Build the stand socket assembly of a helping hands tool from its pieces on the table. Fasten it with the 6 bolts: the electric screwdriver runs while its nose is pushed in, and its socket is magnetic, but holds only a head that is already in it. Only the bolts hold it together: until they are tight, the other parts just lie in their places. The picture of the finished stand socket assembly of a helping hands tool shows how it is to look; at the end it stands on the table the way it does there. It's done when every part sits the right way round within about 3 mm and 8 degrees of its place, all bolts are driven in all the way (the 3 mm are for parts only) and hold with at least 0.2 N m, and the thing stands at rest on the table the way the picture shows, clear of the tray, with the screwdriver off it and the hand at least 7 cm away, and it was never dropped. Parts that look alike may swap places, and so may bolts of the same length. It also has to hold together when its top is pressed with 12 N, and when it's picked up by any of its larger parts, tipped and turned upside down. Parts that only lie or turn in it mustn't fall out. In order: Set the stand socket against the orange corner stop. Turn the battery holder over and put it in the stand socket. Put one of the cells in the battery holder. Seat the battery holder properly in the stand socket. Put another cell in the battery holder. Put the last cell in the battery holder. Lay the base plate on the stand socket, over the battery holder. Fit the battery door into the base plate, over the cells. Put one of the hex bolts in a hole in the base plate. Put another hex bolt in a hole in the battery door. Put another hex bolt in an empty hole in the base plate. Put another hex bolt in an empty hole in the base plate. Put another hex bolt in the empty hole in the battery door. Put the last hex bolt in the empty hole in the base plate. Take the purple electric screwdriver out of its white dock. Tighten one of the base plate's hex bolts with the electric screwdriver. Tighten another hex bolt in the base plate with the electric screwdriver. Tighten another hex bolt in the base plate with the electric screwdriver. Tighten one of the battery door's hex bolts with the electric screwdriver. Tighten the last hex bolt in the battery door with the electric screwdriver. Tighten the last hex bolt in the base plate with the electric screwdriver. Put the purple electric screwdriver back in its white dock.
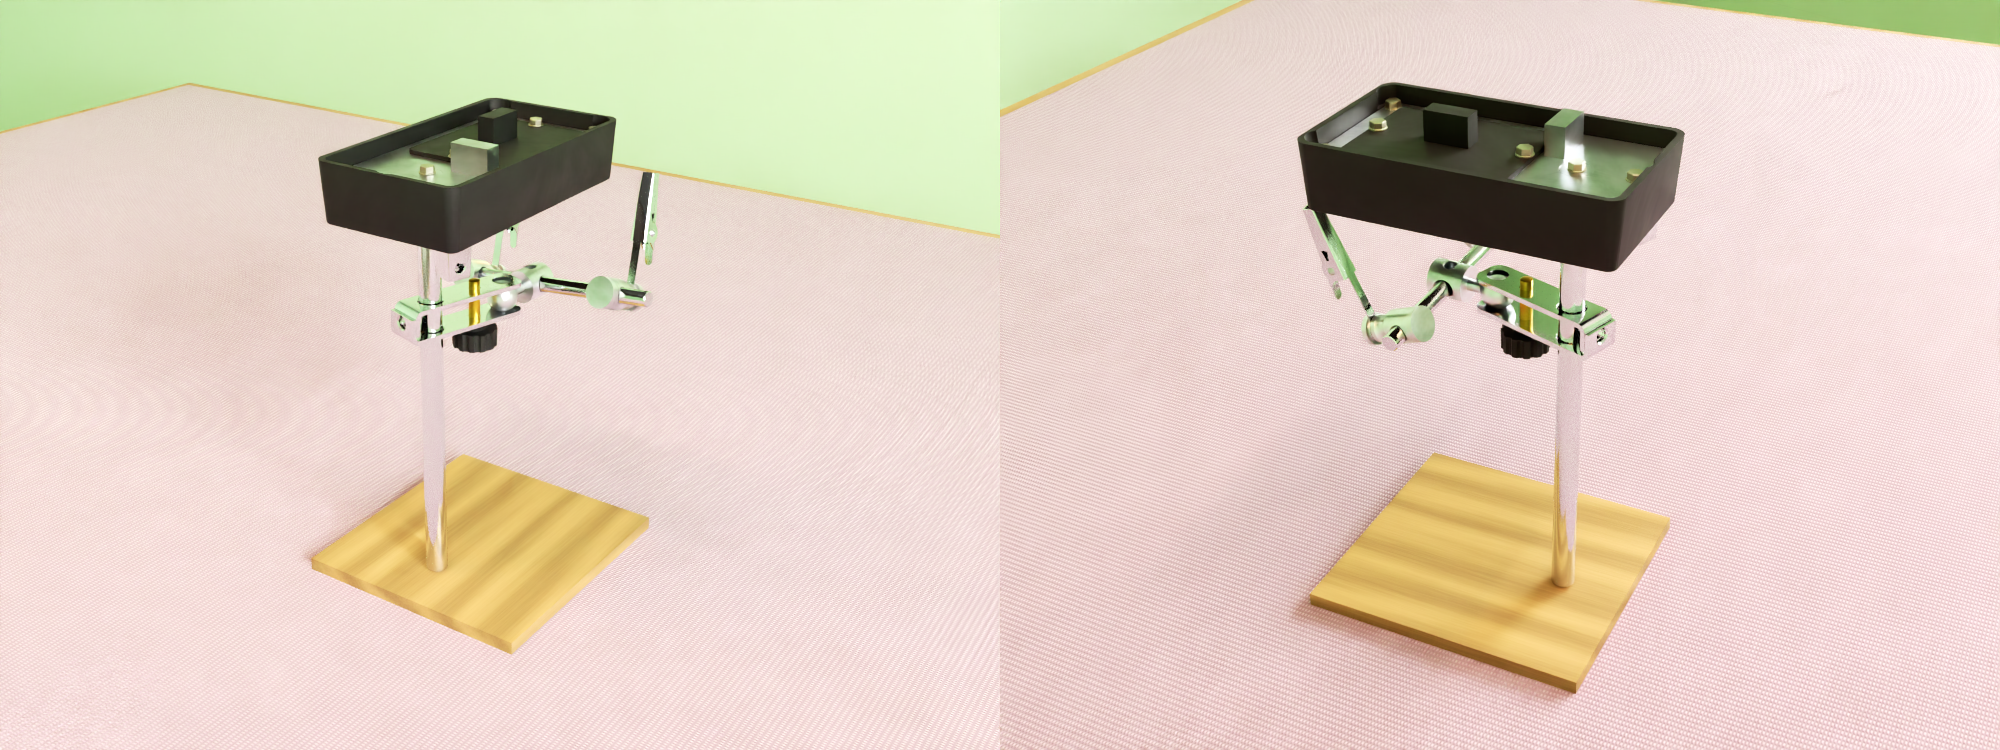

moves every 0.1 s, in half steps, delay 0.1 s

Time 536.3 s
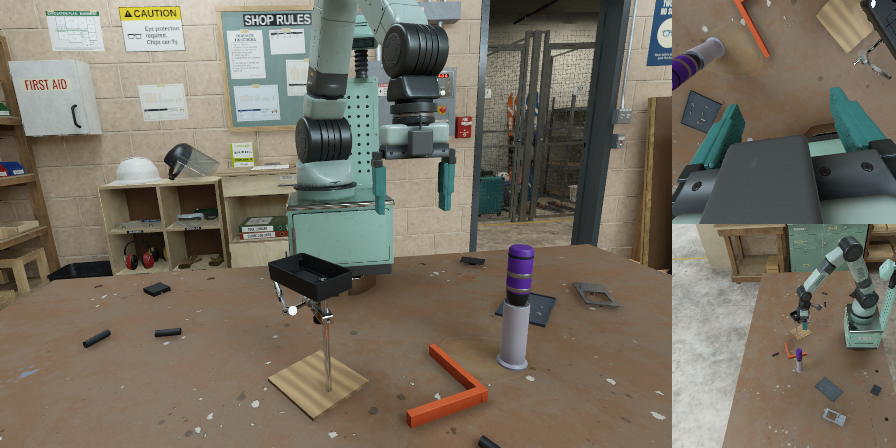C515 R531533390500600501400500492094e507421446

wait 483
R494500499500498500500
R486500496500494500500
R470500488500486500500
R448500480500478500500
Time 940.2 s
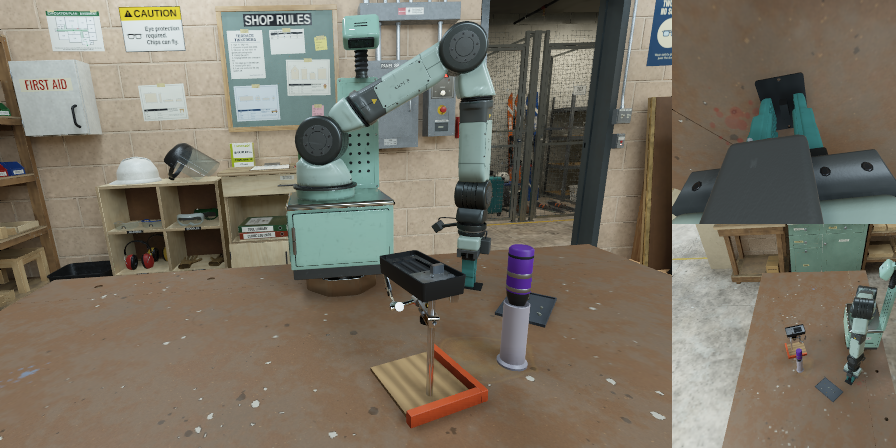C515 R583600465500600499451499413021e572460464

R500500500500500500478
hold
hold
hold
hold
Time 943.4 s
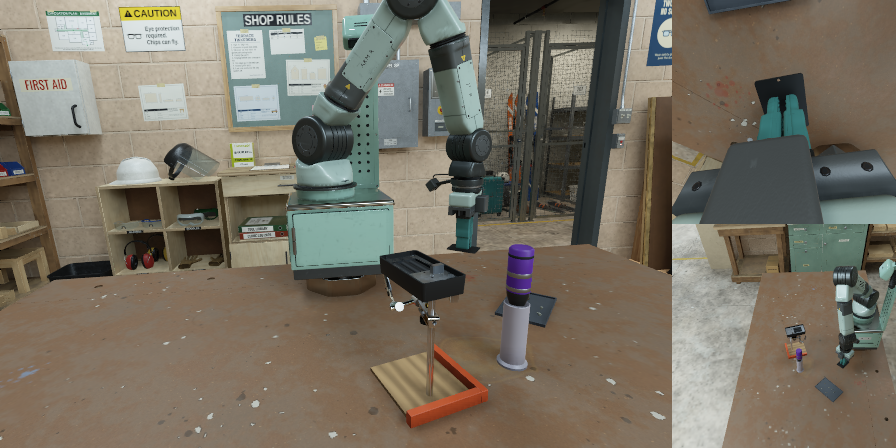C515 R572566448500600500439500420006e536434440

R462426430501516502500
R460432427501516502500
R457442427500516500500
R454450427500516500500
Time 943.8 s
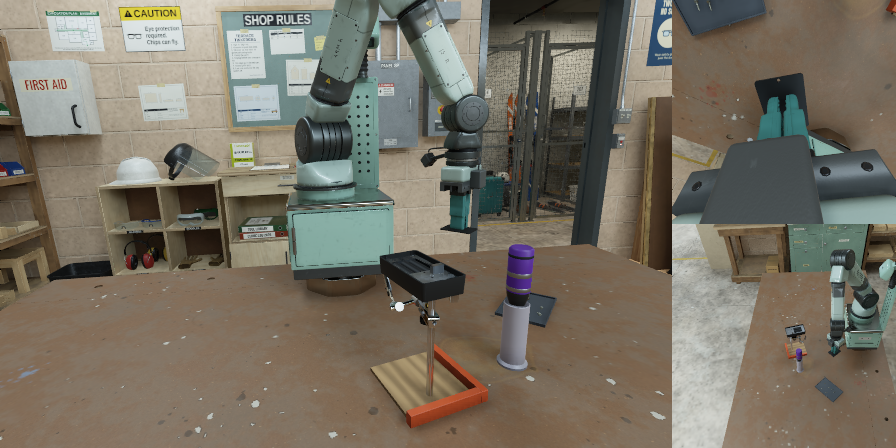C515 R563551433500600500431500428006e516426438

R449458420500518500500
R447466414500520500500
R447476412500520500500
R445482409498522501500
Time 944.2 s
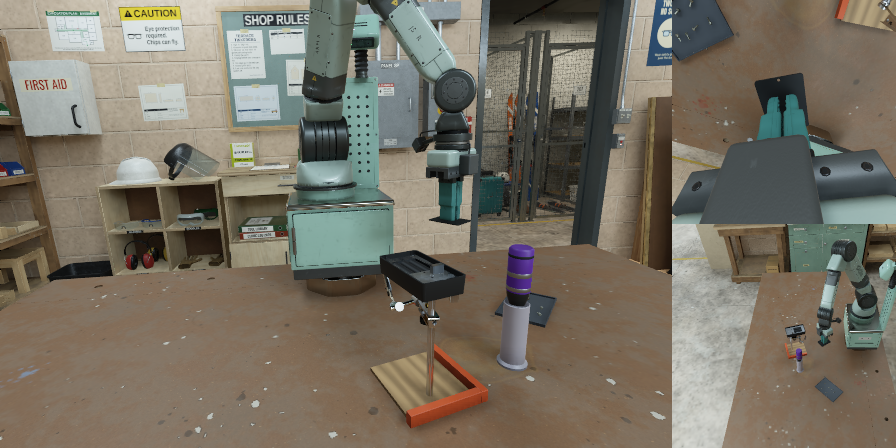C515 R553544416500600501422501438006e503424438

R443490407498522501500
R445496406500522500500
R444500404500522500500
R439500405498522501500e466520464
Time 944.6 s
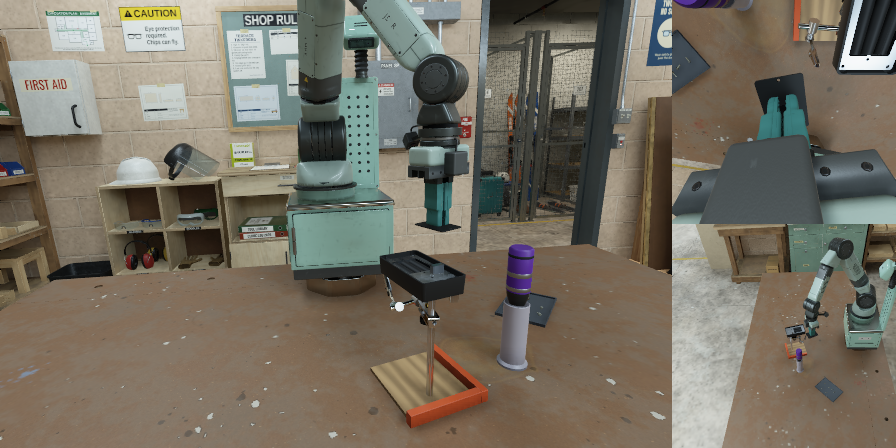C515 R542542398500600501414501450006e498425435

R442502415498520501500
R449506423500518500500
R462510440500514500500
R472512456498510501500
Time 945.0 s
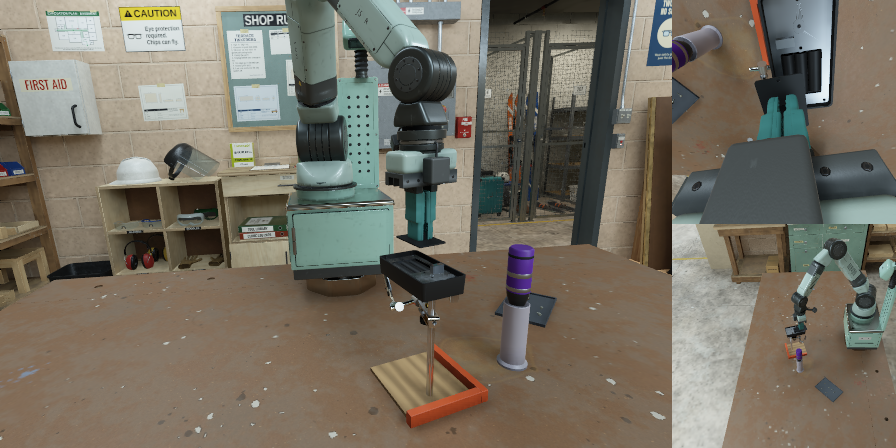C515 R531543380500600501407501463006e491430426

R484512474
R494510489500502500500
R500506497
hold
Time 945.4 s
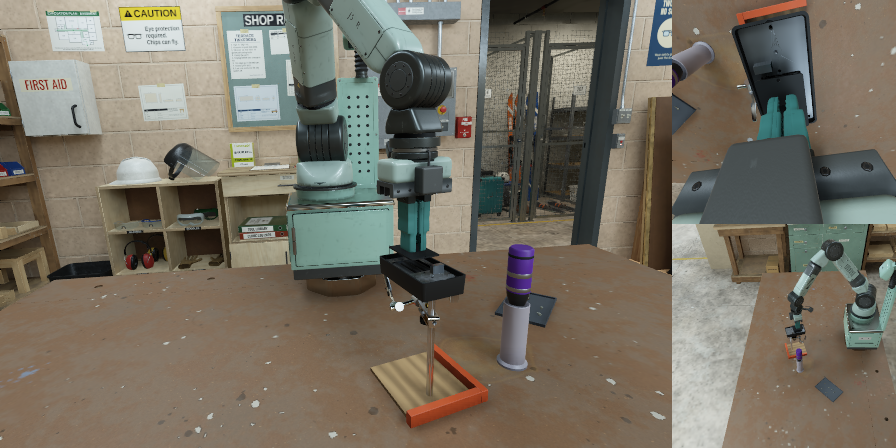C515 R528546377500600501406500465006e490432423

hold
R500500500
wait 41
R500502500
hold
R498504501
R497506500497500500500
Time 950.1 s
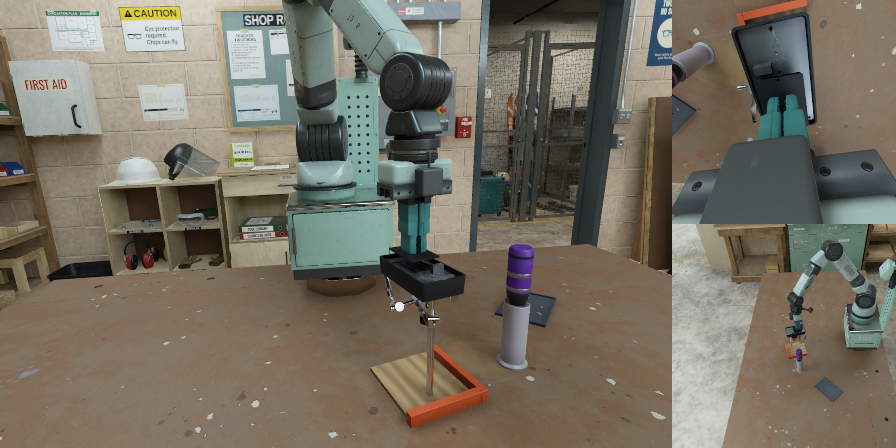C515 R528546377500600501406500465006e490432423

R497510500
R500514500
R502516499
R502514499
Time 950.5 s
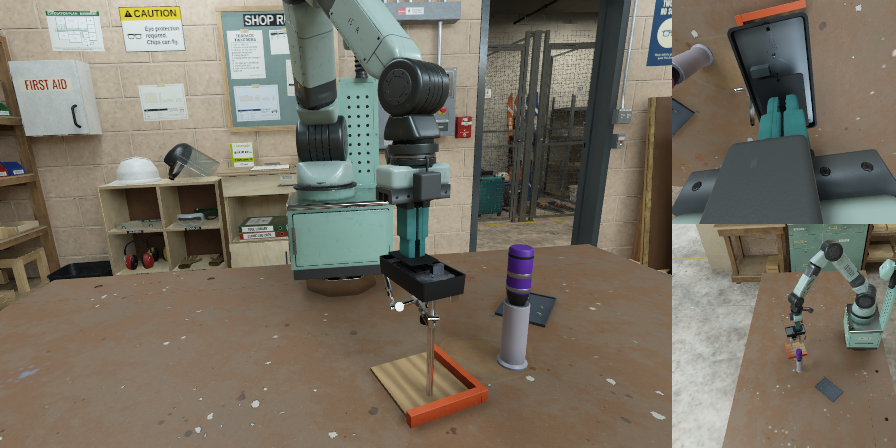C515 R528548377500600500406500465006e491433422

R500512500
hold
R500504500
hold
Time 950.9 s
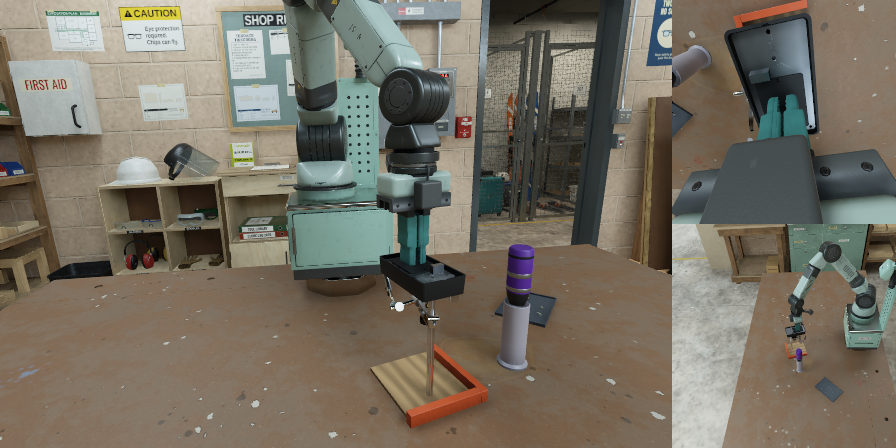C515 R528550377500600500406500465006e491434421

hold
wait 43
R500502500
R500504500
R500504500
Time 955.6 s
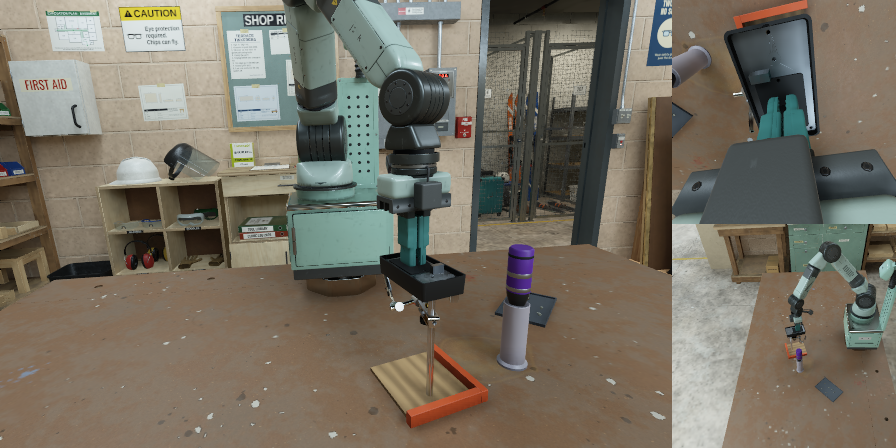C515 R528551377500600500406500465006e491434421

R500504500
R500500500
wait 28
R500500500500500500514
R500500500500500500509
hold
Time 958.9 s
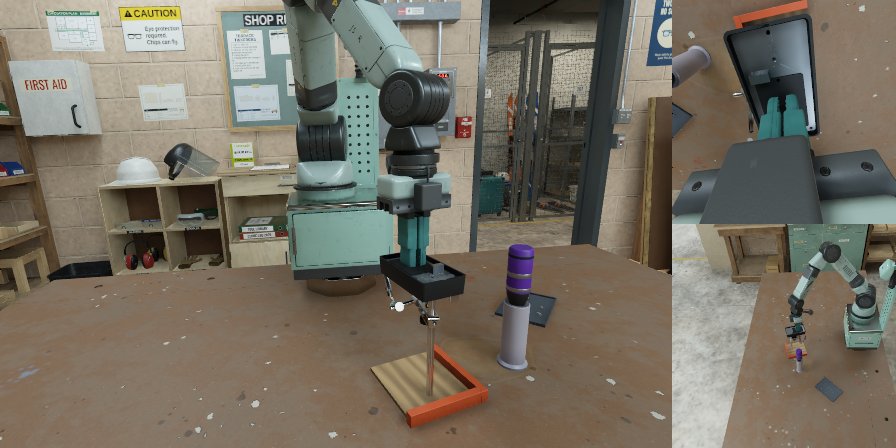C515 R528551377500600500406500465015e491434421

hold
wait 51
R500498500
R500494500
R500486500
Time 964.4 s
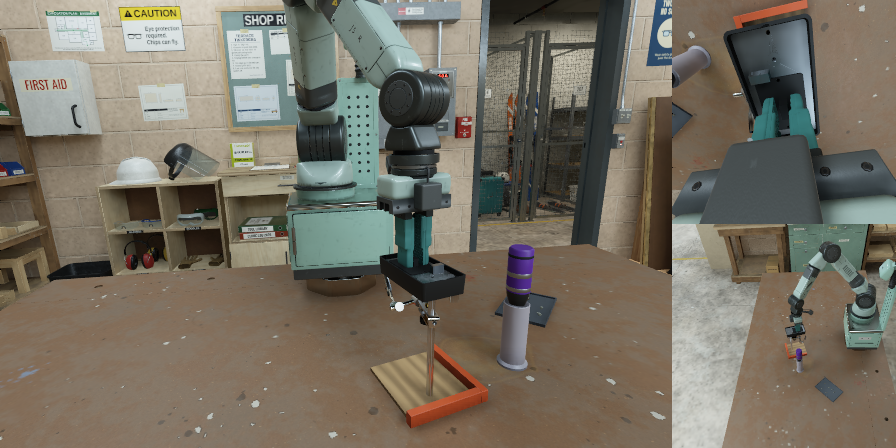C515 R528551377500600500406500465015e491434421

R506478501
R514472502500498500500
R529470507
R550474514499496498496
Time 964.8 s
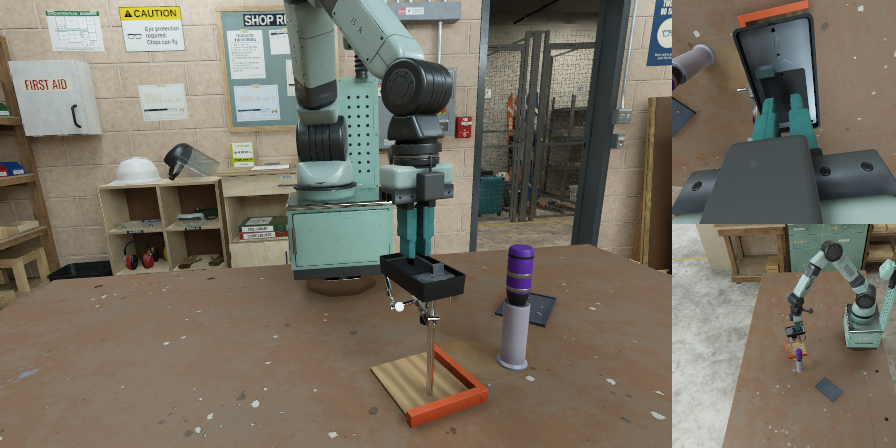C515 R530546377500600500406500465015e492432424

R577484523499494498500
R598494529497492500500
R600500535497492500500
R595502539497492500500
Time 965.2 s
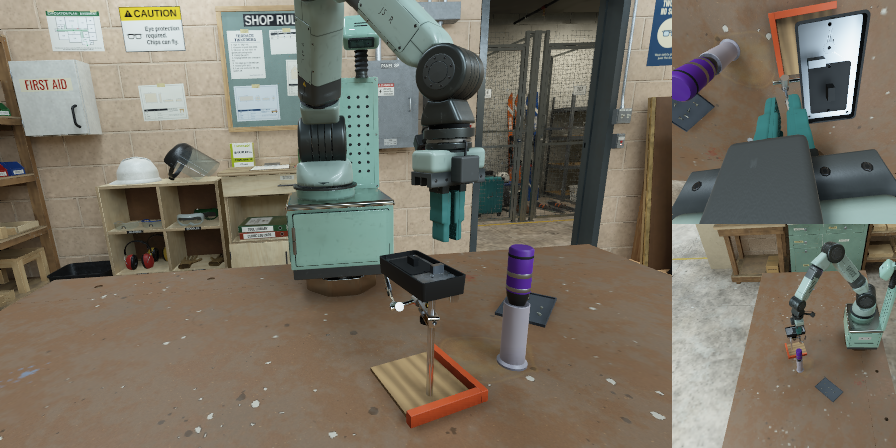C515 R547543382501600498408500460011e501431425

R595504545497492497500
R594506550497490497500
R592512554497490497500e551512500
R590520558497492500500
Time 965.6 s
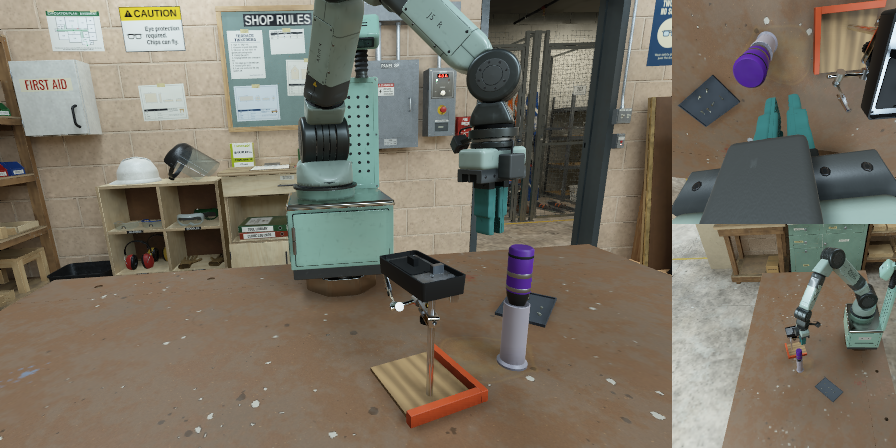C515 R567544392502600496411500455011e513433425

R583530562497494500500
R576536562499494498500
R571548566497492497500
R565556565497492497500
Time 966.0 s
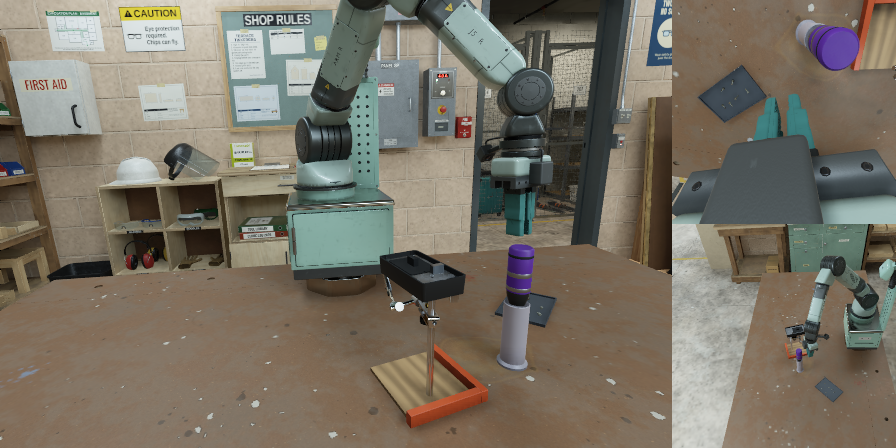C515 R582549403502600495413499451011e523436426

R564566570499492498500
R559566563499494498500
R557570565499494498500
R552572561497494497500e573546518
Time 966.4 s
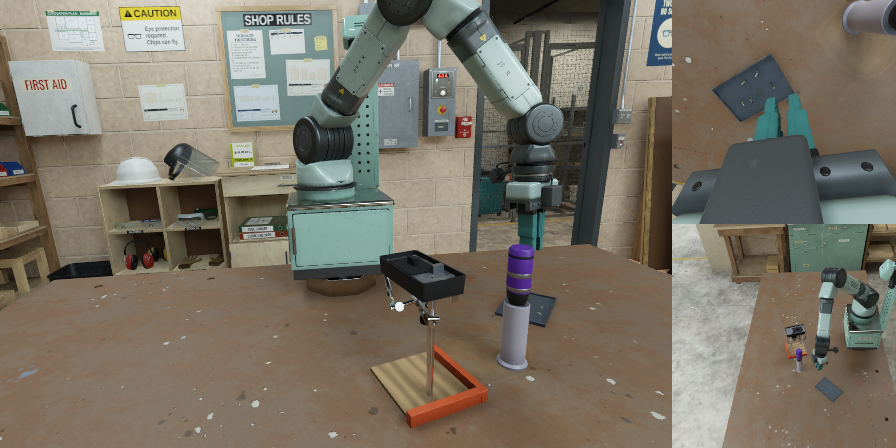C515 R595563417503600494416500446011e539443429

R544578562499494498500
R542584561499494498500
R535580554
R532574549499496498500
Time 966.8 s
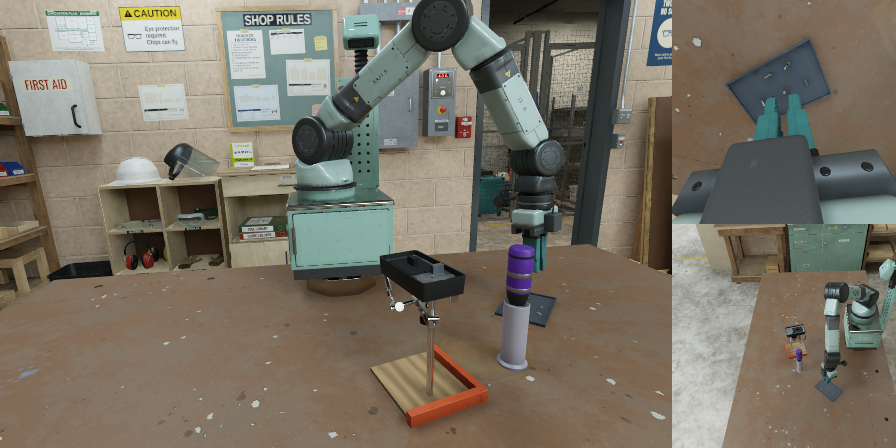C515 R606581431505600493418499442011e558457435

R524560537
R516546526499498498500
R507528512
R505516506
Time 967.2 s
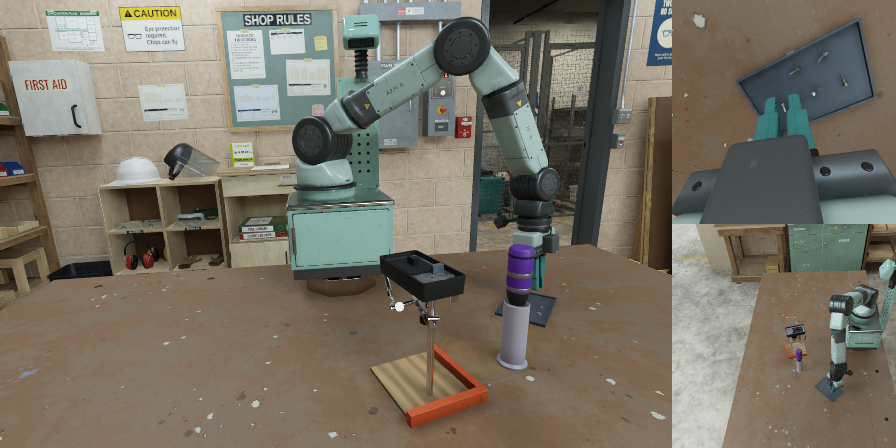C515 R610592438505600492419499441011e565464440

hold
R500502500
hold
hold
hold
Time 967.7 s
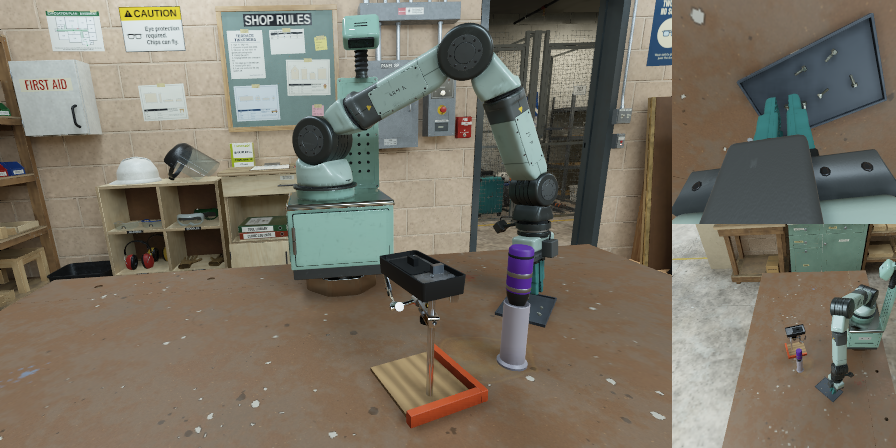C515 R611594439506600492419500441011e566465441

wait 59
R500500500500498500500
R500504500
R502508499500496500500
R502514499500494500500
R502516499500494500500
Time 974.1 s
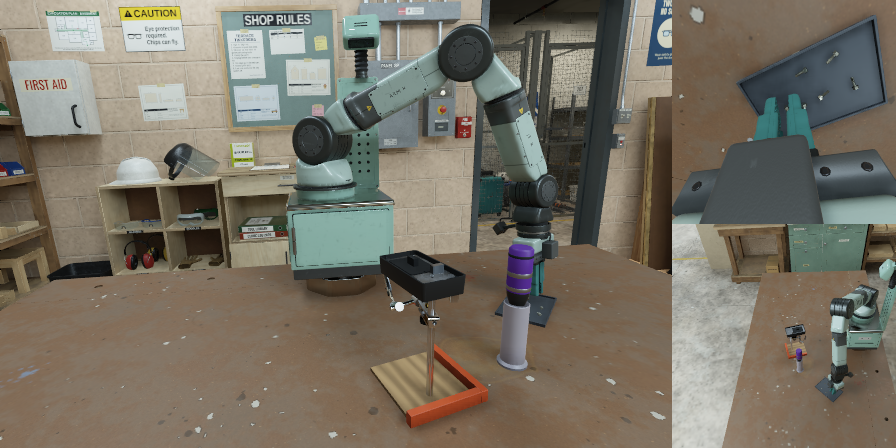C515 R611596438506600492421500439011e567467440

R501518502500496500500
R501514502
R500508500500498500500
R499504498
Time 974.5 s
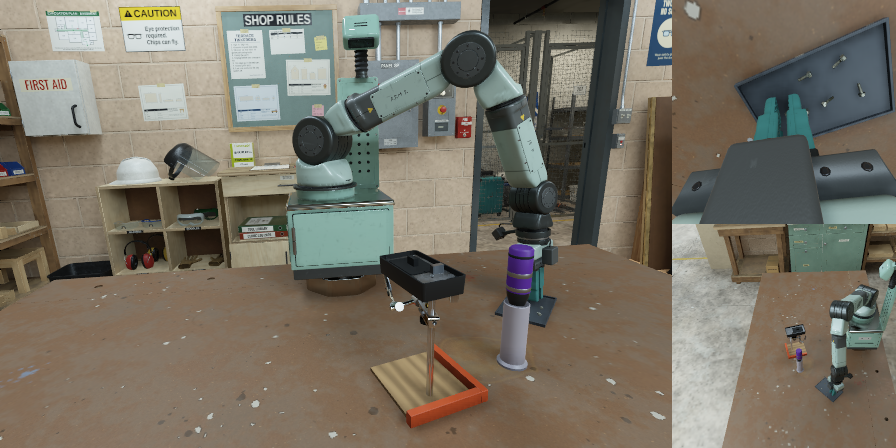C515 R611599438506600492422500437011e568469440

hold
R500500500
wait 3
R500502500
R502504499
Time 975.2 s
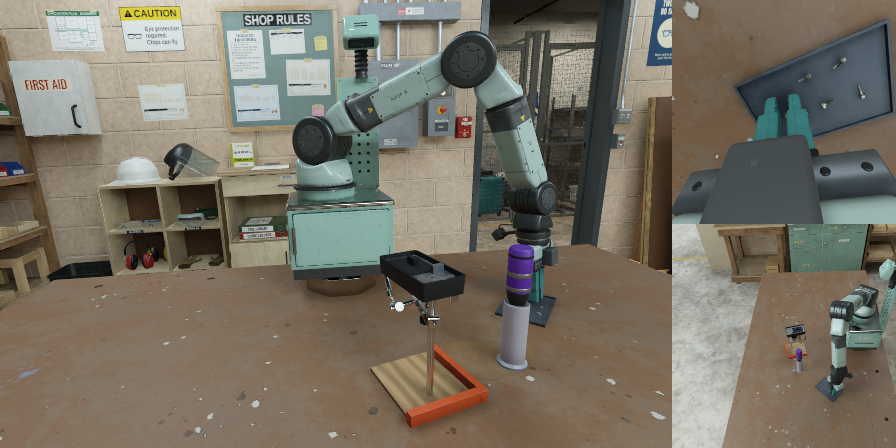C515 R611599438506600492422500437011e568469440

R502508499
R500508500
R500500500
hold
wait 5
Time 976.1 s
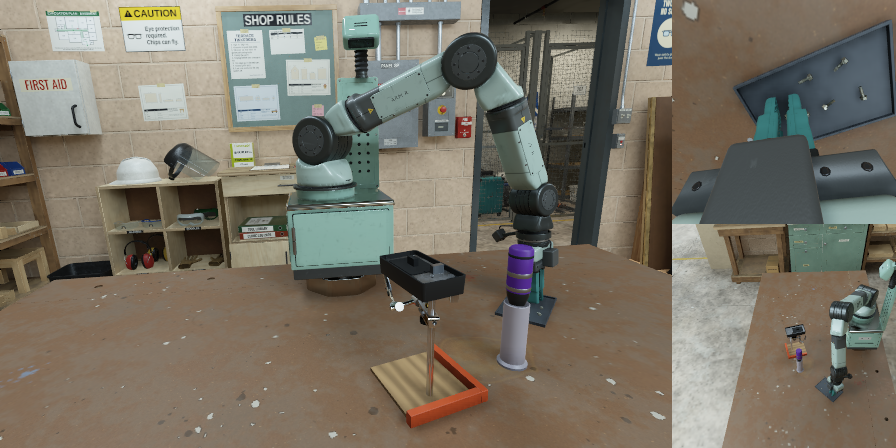C515 R611599438506600492422500437011e568470440

hold
hold
hold
hold
hold
hold
hold
hold
hold
R500500500500500500488
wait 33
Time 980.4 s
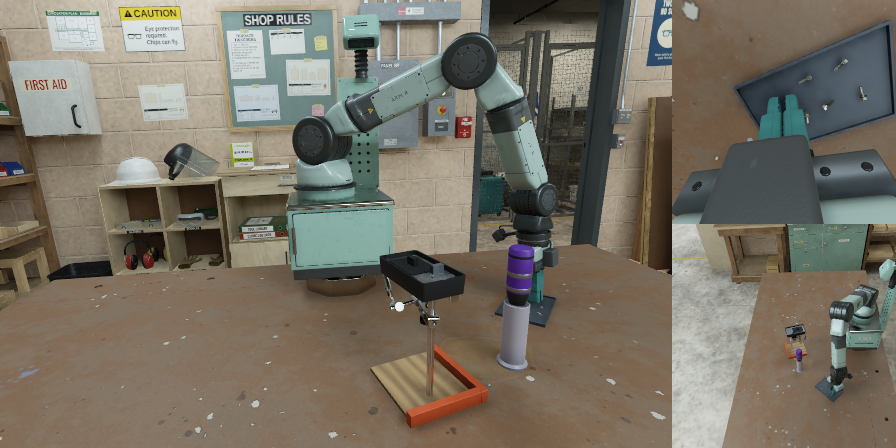C515 R611599438506600492422500437006e568470440

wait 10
R500494500
R497486500
R493470495497498497500
R488454489496496495500
R483434483497494493500
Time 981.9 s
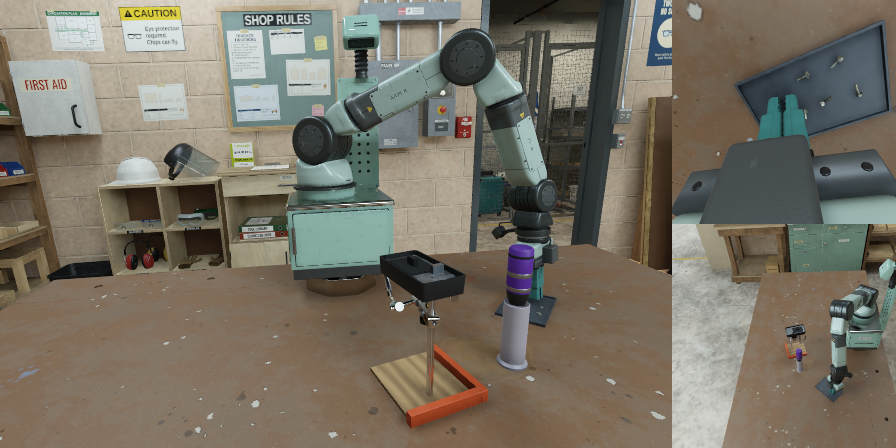C515 R611596438507599492423500436006e567467441

R477422478494494489500
R471410470492492486500
R467404465490488485500
R463404460492488483500
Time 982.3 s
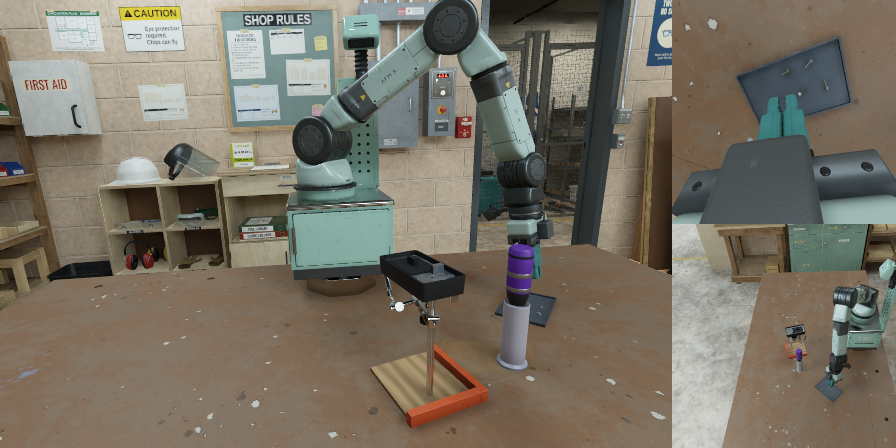C515 R606581433515598488426503433006e558451444

R463404460492488483500
R463402458491486482500
R463406458489486480500
R458408454491484479500
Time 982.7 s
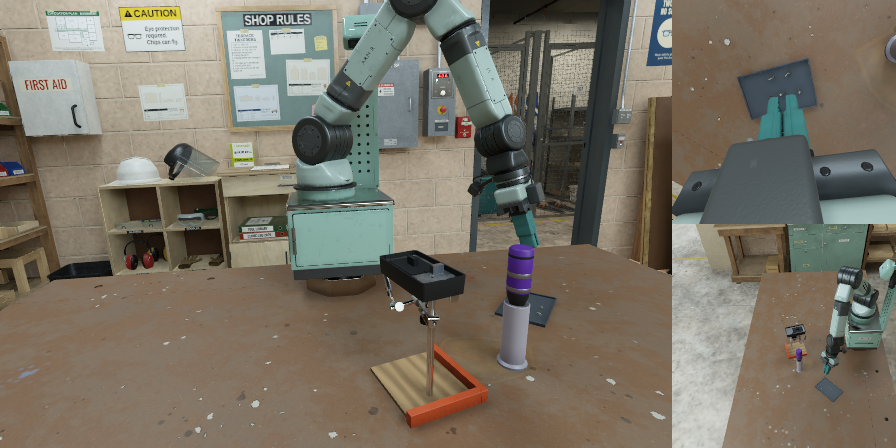C515 R598558424531594483435508425006e537431448

R455412454492484478500
R454418452491482476500
R456424451490482475500e403468501
R448424444490478472500
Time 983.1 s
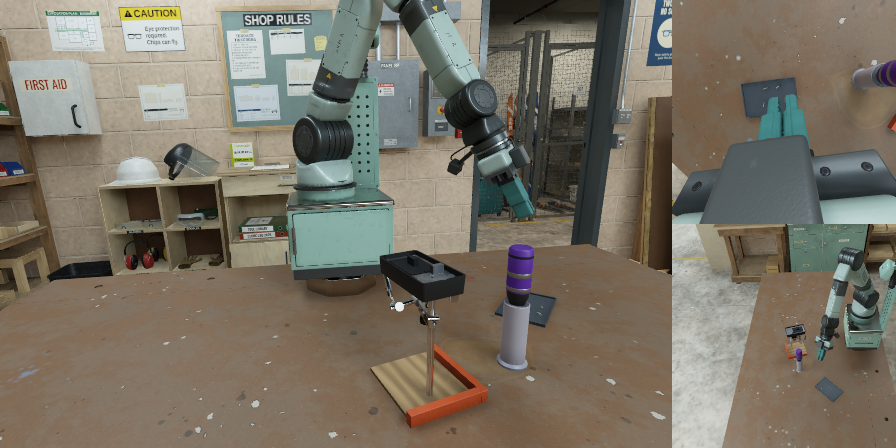C515 R588539414548586482446512417006e515422447

R441426439491476469500
R434440437491474466500
R435458435490472465500
R432476431490472465500
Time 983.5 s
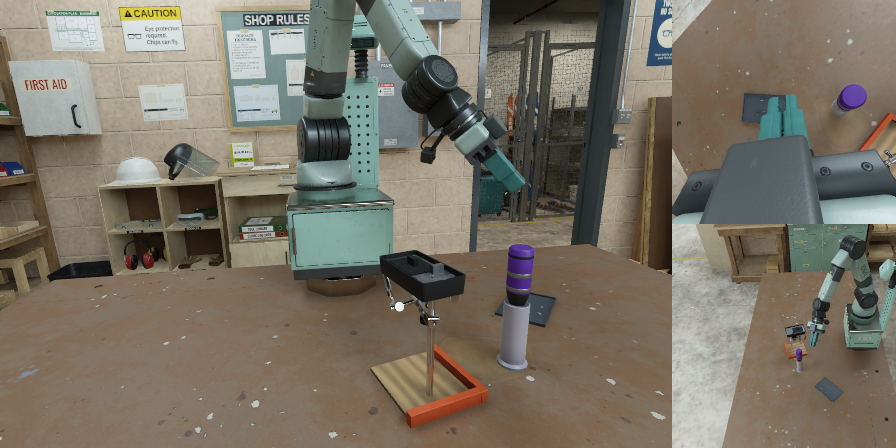C515 R576525401569571487465516408006e502420447

R432492431492472465500
R429506431494470464500
R429516434494470464500
R427526438494470464500
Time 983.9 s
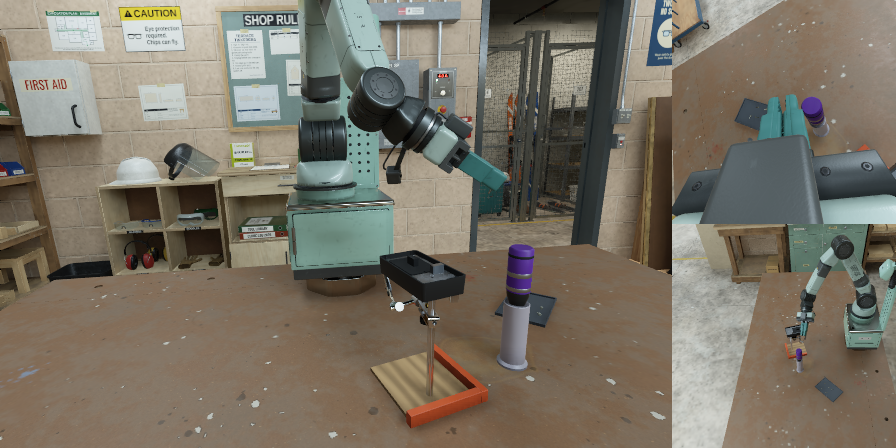C515 R562524387586551500490517402006e493429427

R428534442494470464500
R427542441495470465500
R431544443497472467500
R437546448496474470500
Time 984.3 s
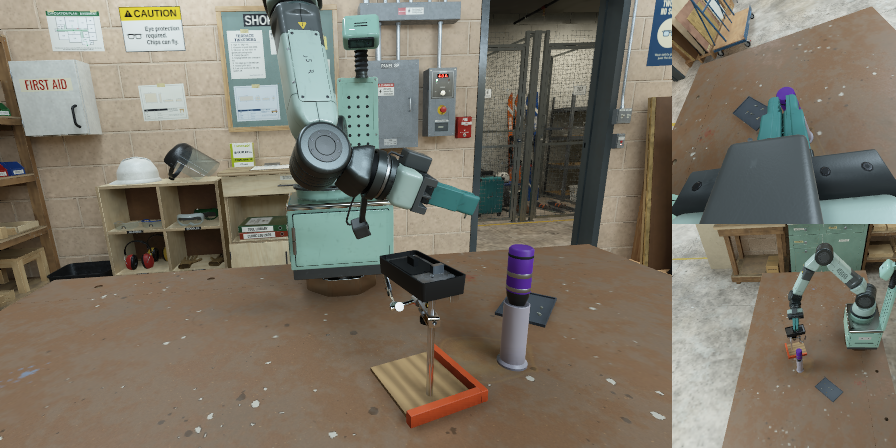C515 R547531375594528518516512402006e481450406

R442546454497478474500
R456540464498482478500
R466532474500488484500
R483522485500492490500
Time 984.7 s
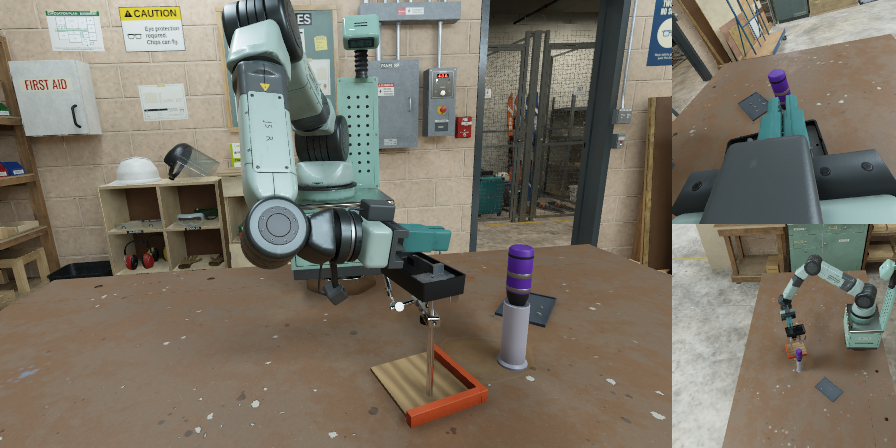C515 R536540367594513531531506405006e475467397

R492514493
hold
hold
hold
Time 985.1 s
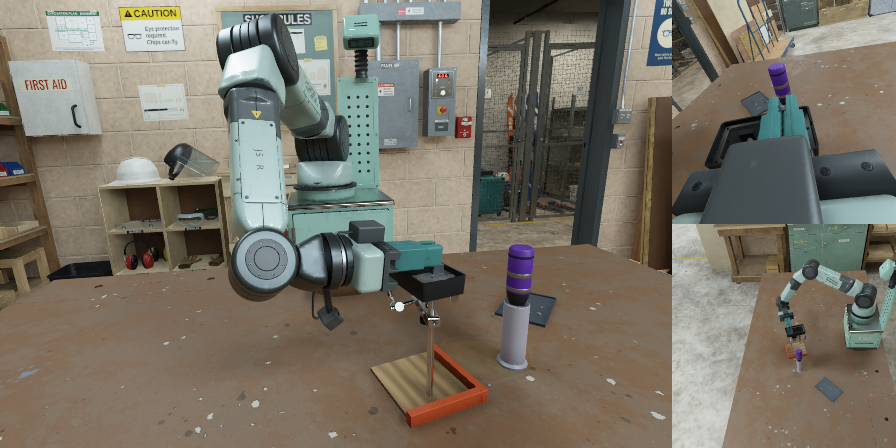C515 R534543365593509535534505406006e474473394

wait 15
R500502500
R500504500
R500506500
R501508502
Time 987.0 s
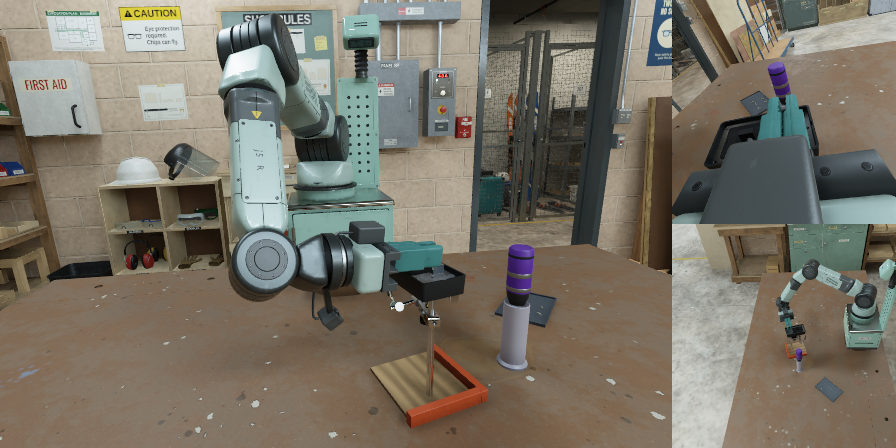C515 R534543365593509535534505406006e474474394

R501510502
R500510503
R500506500
R500504500
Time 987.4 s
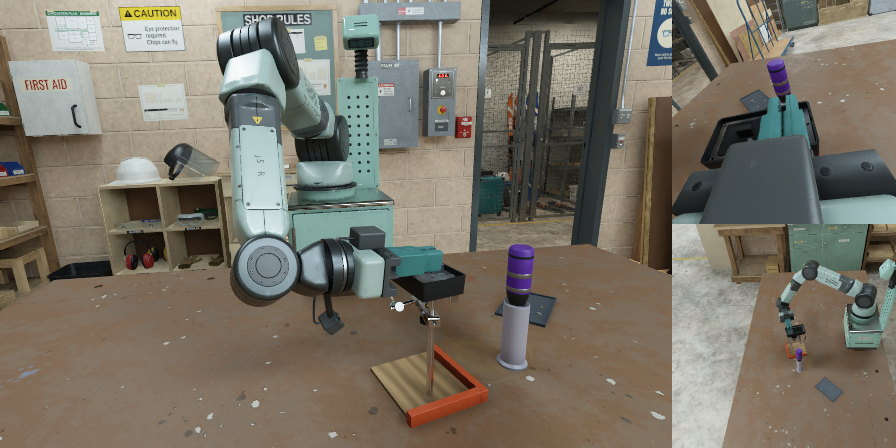C515 R534545365593509535534505406006e474475394

hold
hold
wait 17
R500498500503500503500
R500498500504500505500
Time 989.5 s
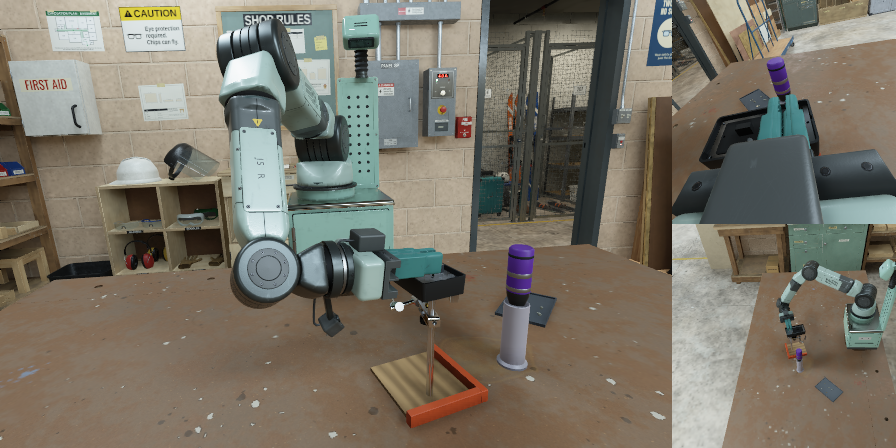C515 R534546365593509535534505406006e474475394

R500502500
hold
R500504500
R500504500
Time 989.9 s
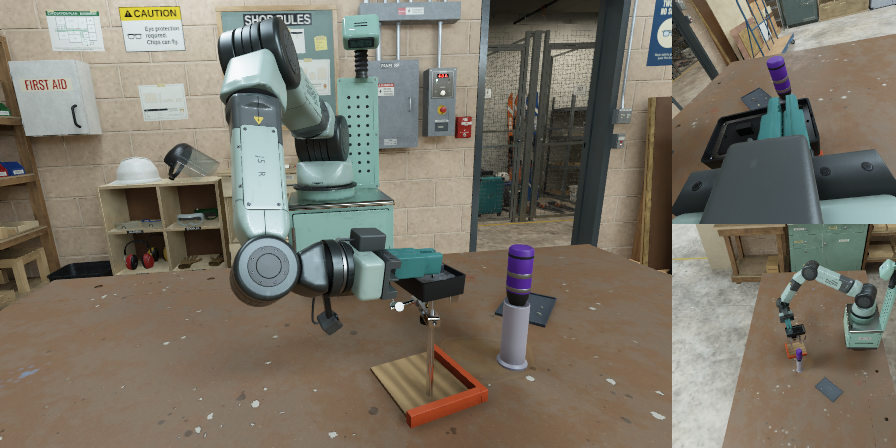C515 R534546365593510535534507406006e475475394

hold
hold
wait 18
R500500500500500500515
R500500500500500500505
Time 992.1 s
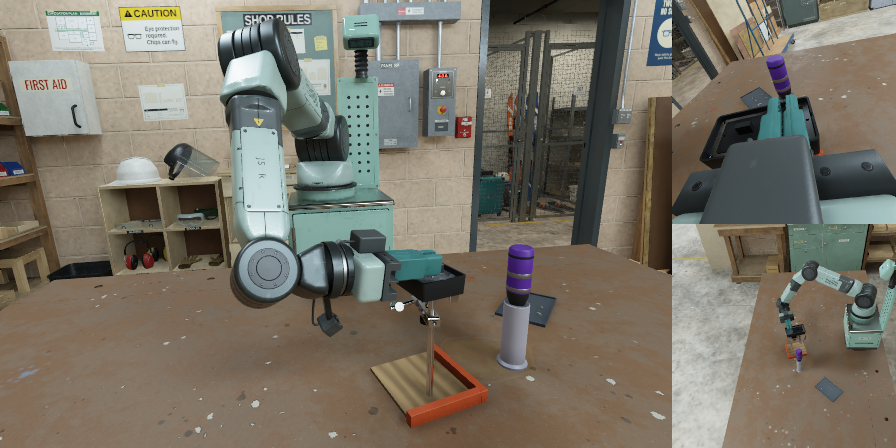C515 R534546365593510535534507406006e475475394

hold
hold
hold
hold
